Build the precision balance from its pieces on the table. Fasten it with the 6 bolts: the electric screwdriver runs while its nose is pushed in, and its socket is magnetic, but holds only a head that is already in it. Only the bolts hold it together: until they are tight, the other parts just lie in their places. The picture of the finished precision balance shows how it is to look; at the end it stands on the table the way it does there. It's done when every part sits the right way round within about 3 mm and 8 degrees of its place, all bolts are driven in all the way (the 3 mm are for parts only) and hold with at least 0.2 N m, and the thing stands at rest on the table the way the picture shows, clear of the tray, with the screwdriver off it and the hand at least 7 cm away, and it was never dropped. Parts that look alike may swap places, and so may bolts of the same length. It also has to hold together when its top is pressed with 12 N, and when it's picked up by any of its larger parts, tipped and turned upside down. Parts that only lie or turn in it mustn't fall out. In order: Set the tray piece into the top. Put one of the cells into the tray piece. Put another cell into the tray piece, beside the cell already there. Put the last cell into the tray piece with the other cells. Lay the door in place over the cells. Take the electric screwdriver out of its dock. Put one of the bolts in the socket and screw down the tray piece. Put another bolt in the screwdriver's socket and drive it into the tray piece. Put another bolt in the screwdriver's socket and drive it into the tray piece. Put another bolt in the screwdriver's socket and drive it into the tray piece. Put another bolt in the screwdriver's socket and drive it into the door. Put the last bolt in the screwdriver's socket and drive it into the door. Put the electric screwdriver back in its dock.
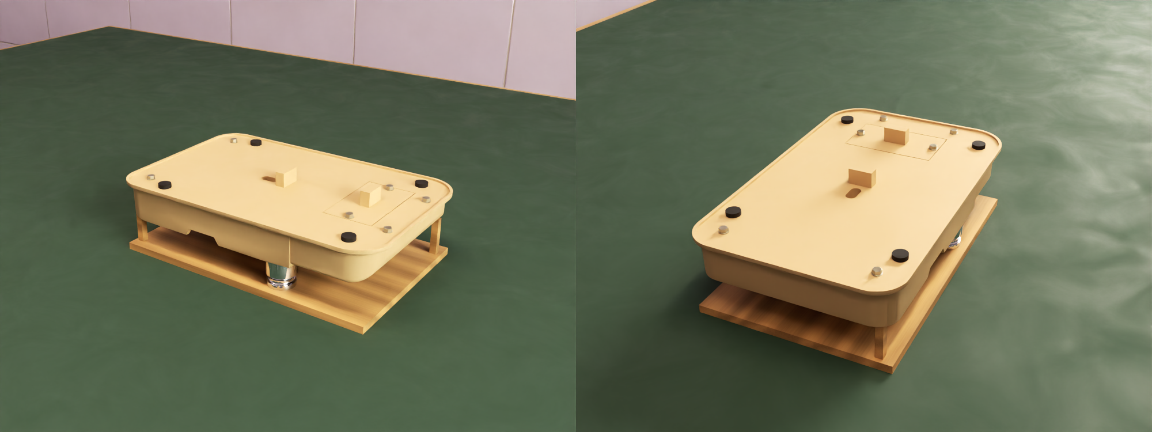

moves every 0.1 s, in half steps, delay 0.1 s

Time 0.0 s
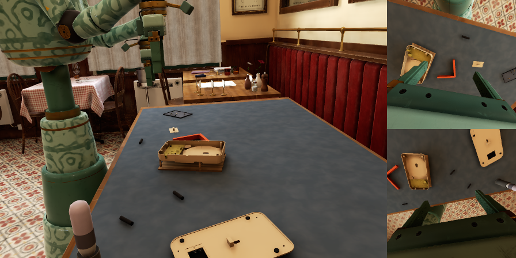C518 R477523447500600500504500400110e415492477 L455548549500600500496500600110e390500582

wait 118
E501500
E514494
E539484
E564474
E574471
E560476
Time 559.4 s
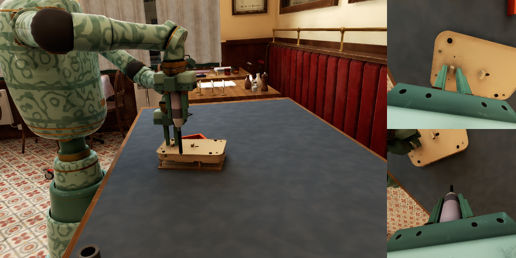C518 R486559459500600503595501470033e430496412 L474598507500600500598500479022e437538570

L500472500
L500480500
L498490500
hold
hold
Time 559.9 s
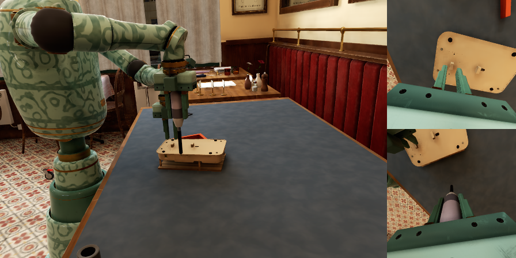C518 R486559459500600503595501470033e430496412 L474592507500600500598500479022e438537571

hold
hold
hold
hold
hold
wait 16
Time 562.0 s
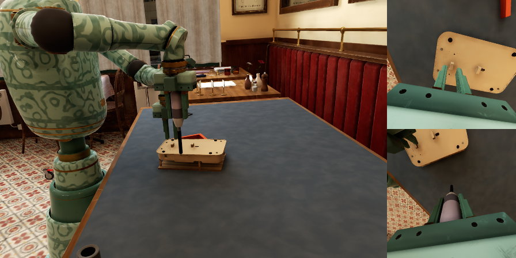C518 R486559459500600503595501470033e430496412 L474592507500600500598500479022e438537571

hold
hold
hold
hold
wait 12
R495492514 L497490514500506500500
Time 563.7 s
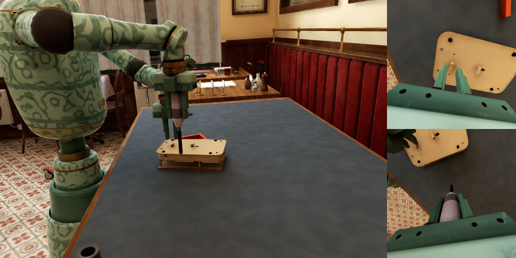C518 R486559459500600503595501470033e430496412 L474592507500600500598500479022e438537571

R491486530 L496480532500514500500
R484482547 L496474552500522500500
R479484561 L497472568500526500500
R476488575 L496474586500530500500
R476494587500500500500 L495478600500534500503
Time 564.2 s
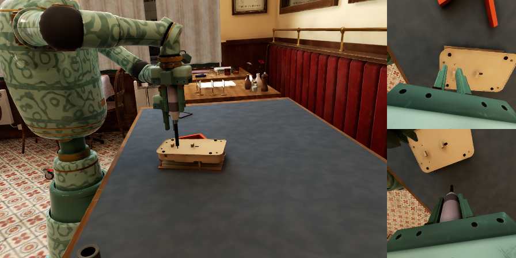C518 R483557468500600502595500470033e433495414 L474587518500600499594499465022e440540582

R472504593 L493486606500534502500
R468514591500500500500 L489492608502530502495
R470518581 L489496610502528500500
R477520569 L491500612502526500500e471508597
R481520553 L491502614502524502500
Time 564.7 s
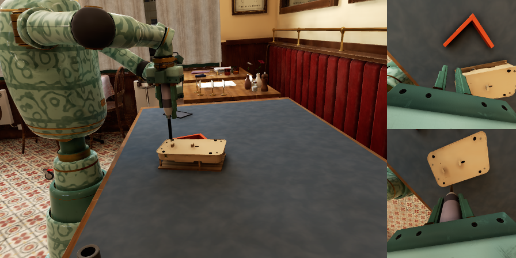C518 R475560493501600502595500470033e445495425 L471584548501600499578499438020e439542609

R486518535 L493504614502524502500
R491512520 L491506614500524502500e454500588
L489508612500522500503
L487510614502522500500
R498496500 L487512613502522500497e439492571
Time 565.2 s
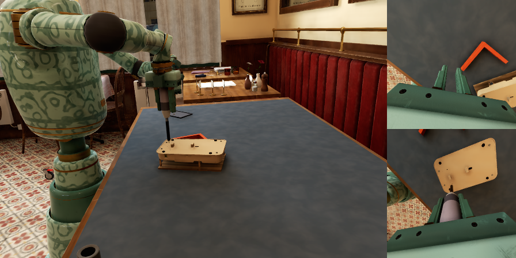C518 R473564500500600502595500470033e449498431 L469586579501600499563499422023e427543634

L489512612500522500500
L491510608500522500500
L491510606502522500500
L491514608502522500500e444482547
L491518608500524500500
